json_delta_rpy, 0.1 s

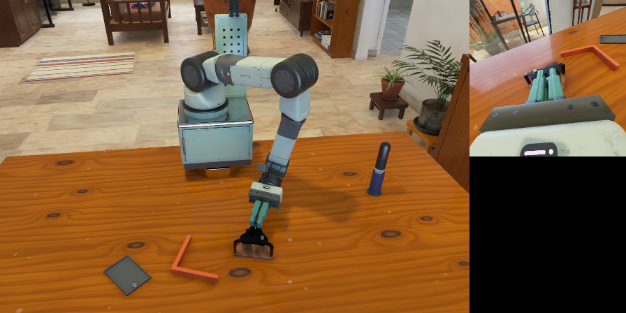R 415 91 76, 87 -42 -26, -43 -90 2, 11. Camera 1198 -44 817, -83 8 -55, 10 99 -1

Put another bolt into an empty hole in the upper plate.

{"arm": {"position": {"x": 0.2, "y": 0.0, "z": -1.6}, "grip": 0.00}}
